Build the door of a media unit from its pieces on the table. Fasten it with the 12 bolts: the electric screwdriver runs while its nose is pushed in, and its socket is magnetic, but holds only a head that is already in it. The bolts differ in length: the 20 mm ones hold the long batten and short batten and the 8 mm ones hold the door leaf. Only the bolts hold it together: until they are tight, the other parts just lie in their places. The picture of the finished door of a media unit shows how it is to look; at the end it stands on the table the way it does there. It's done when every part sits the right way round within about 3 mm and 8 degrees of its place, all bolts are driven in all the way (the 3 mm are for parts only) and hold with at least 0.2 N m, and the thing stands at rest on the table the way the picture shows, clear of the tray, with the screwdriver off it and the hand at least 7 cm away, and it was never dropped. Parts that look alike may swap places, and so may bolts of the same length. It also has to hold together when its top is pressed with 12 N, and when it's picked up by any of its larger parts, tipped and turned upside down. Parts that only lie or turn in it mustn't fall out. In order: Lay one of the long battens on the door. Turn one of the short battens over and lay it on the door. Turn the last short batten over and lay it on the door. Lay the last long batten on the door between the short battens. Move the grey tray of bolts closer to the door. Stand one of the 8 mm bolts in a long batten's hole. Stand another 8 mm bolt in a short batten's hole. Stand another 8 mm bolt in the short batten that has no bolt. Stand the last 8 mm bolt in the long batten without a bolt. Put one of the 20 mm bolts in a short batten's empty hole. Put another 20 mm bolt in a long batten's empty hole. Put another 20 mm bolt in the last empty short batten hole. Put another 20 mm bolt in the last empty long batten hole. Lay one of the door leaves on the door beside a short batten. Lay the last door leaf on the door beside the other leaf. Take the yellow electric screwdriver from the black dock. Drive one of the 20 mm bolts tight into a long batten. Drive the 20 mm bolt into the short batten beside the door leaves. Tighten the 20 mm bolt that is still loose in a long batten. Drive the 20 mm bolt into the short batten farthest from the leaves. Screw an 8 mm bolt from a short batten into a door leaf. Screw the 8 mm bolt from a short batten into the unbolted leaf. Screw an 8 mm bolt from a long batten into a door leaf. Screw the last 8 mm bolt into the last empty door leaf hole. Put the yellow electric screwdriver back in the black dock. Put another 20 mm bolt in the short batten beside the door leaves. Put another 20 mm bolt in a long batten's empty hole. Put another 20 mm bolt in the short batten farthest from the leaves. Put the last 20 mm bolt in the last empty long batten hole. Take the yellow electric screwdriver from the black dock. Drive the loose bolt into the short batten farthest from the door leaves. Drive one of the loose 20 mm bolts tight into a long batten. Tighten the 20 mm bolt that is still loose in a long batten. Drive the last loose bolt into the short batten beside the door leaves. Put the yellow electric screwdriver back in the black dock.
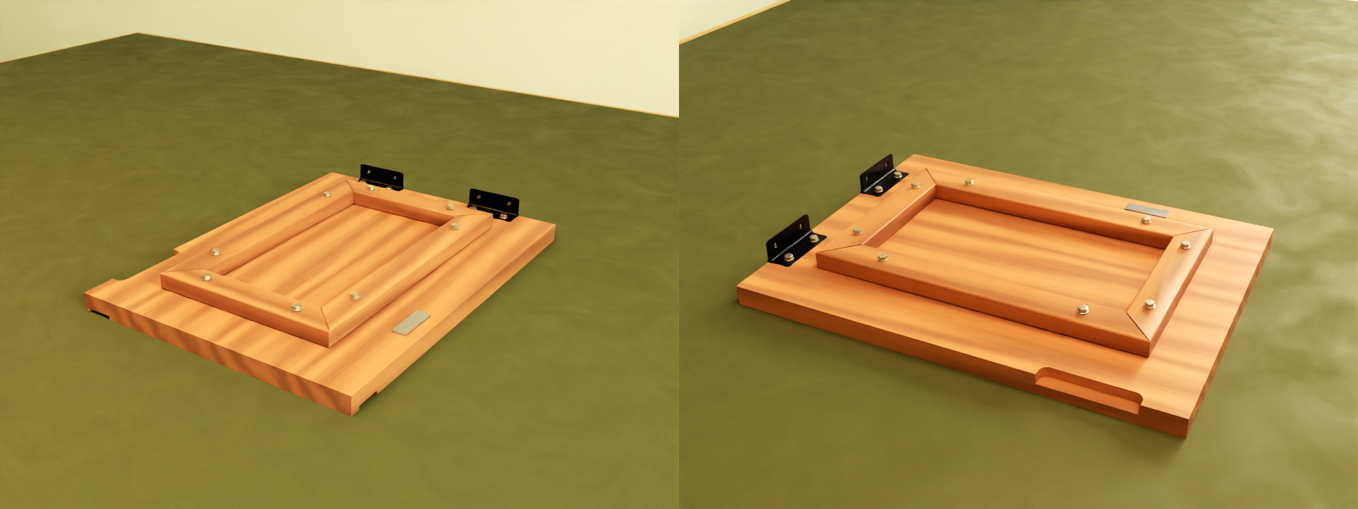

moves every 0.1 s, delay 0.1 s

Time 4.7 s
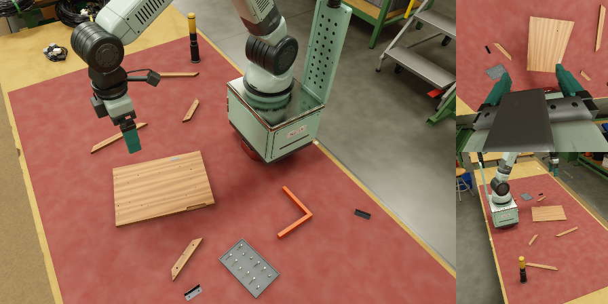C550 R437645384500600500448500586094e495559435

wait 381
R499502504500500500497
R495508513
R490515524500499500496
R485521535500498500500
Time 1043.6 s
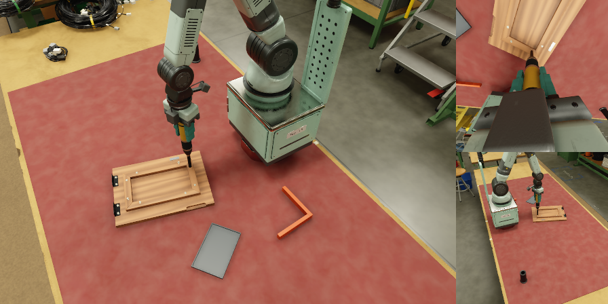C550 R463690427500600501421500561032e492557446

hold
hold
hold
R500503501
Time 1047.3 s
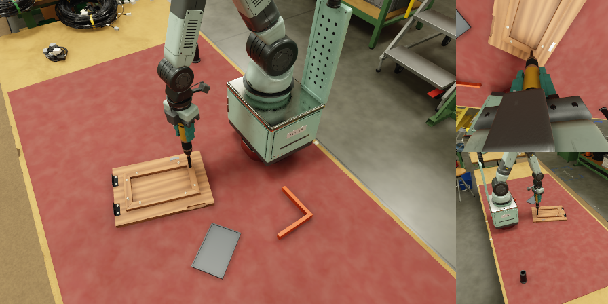C550 R463690427500600501421500561032e492558446

hold
hold
hold
hold
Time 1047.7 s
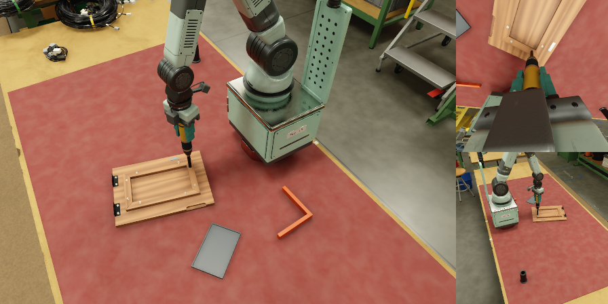C550 R463690427500600501421500561032e492558446

hold
hold
hold
hold
hold
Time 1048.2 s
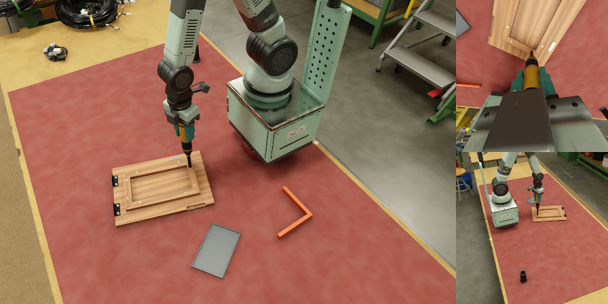C550 R463690427500600501421500561032e492558446

hold
hold
hold
hold
hold
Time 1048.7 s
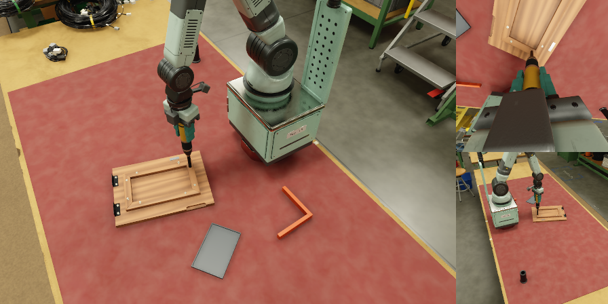C550 R463690427500600501421500561032e492558446

hold
hold
hold
hold
hold
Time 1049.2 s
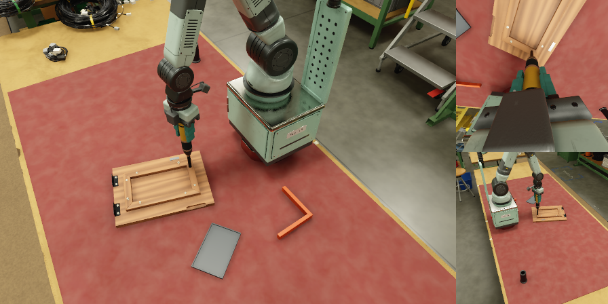C550 R463690427500600501421500561032e492558446

hold
hold
hold
hold
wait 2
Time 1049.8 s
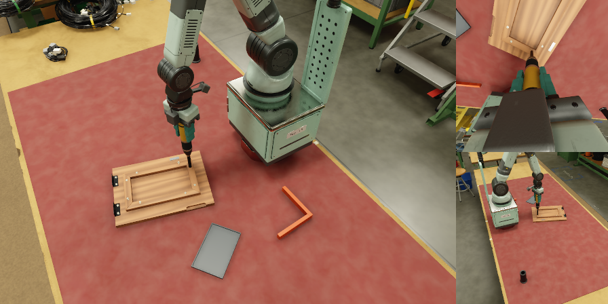C550 R463690427500600501421500561032e492558446

hold
hold
hold
hold
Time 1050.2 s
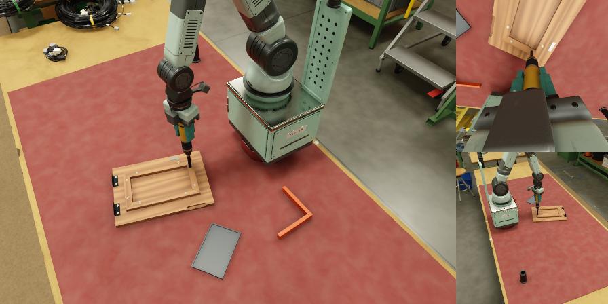C550 R463690427500600501421500561032e492558446

hold
hold
hold
hold
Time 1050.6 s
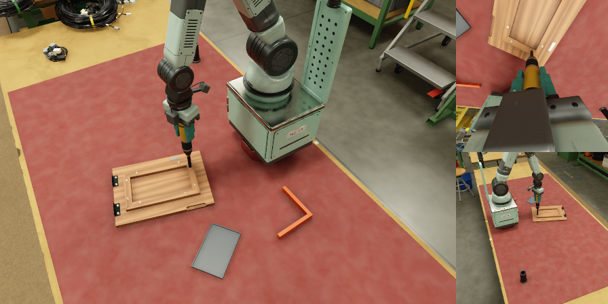C550 R463690427500600501421500561032e492558446

hold
R500498500500498500500
R500492500500495500500
R501487501500497500500
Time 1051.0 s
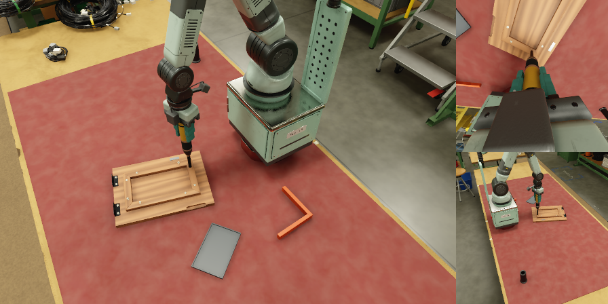C550 R463690427500600501420500560032e492557446

R500482501500501500500
R492485503500503500500
R482492505
R473496506500502500500
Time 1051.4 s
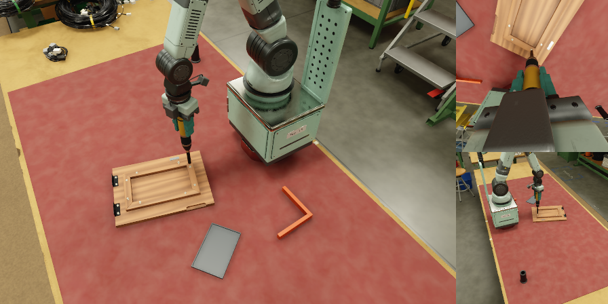C550 R461684428500600501420500560032e496555450

R470497507
R476500505
R487505503
R495505501
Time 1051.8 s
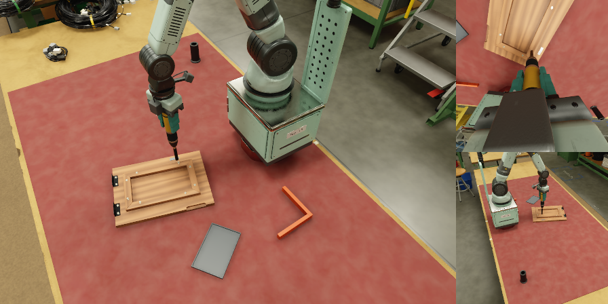C550 R451684430501600501421500561032e490557450

hold
R500500500
hold
hold
hold
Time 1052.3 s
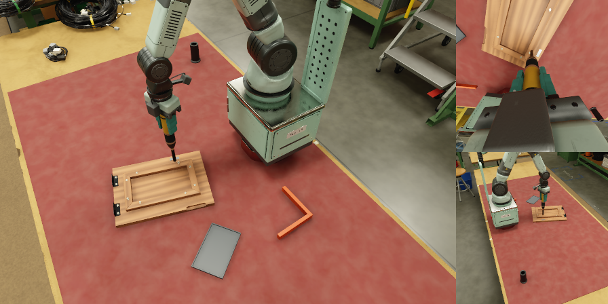C550 R450685430500600501421500561032e489558450

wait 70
R503499500
R509500500
R510500500
R506501500
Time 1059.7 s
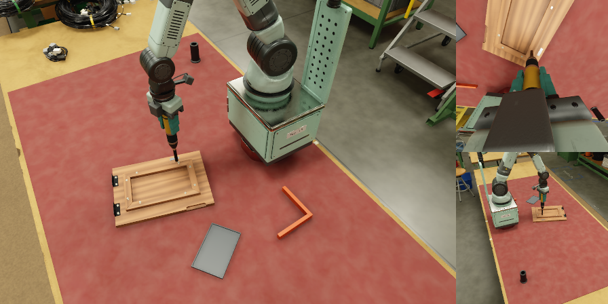C550 R453685430500600501421500561032e490557450

hold
R500501500500501500500
hold
R500501500
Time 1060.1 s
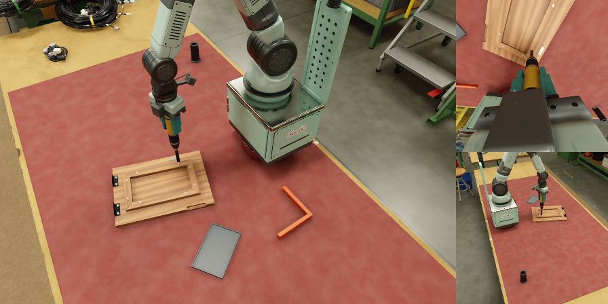C550 R453686430500600501421500561032e490557450

R500501500
R500501500
R500500500
R500501500
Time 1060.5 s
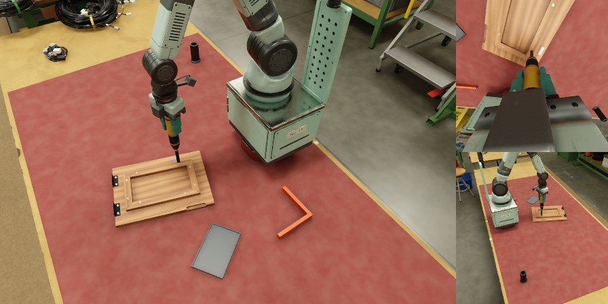C550 R453687430500600501421500562032e490558449

hold
hold
hold
hold
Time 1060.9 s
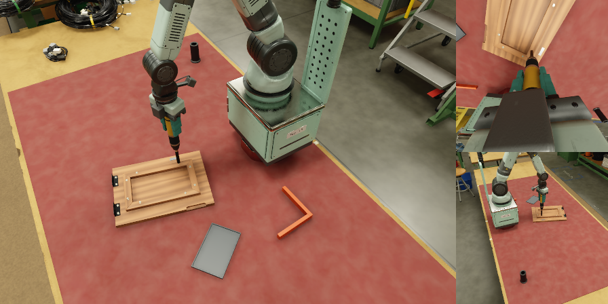C550 R453687430500600500421500561032e489558449

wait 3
R500499500
R500501500
R500503500
R500504500
hold
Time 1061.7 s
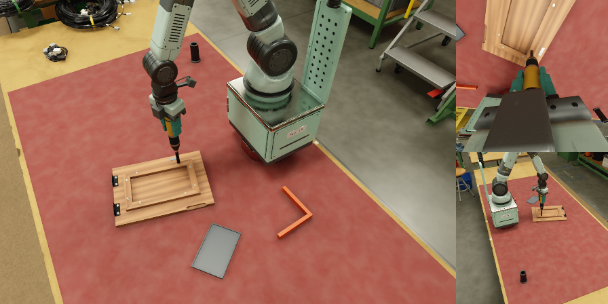C550 R453688430500600501421500562032e489558449

R500503500
hold
hold
hold
